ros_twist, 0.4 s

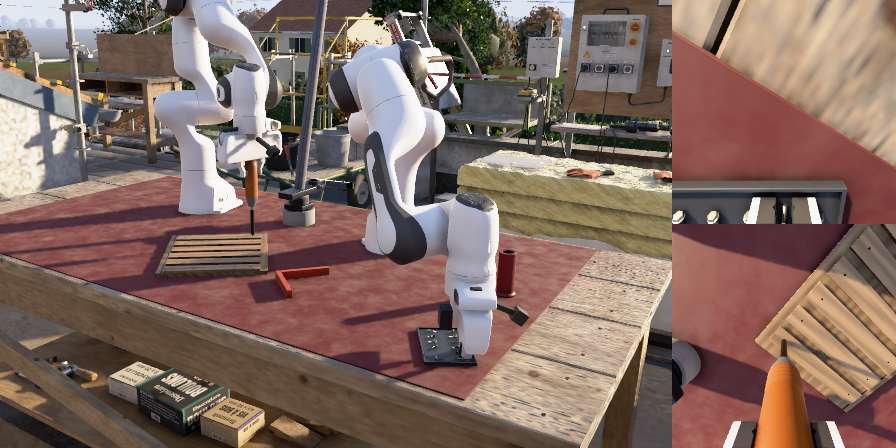R 233 9 963, 0 0 -100, 98 -18 0, 35. L 546 781 776, 0 0 -100, 85 53 0, 10. Camera 1625 1195 1341, -80 -52 -28, -55 84 1

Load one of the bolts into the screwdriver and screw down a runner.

right_twist: {linear: {x: 0.000, y: 0.000, z: 0.000}, angular: {x: 0.00, y: 0.00, z: 0.00}}
right_gripper: {position: 0.025}
left_twist: {linear: {x: 0.000, y: 0.000, z: 0.000}, angular: {x: 0.00, y: 0.00, z: 0.00}}
left_gripper: {position: 0.010}
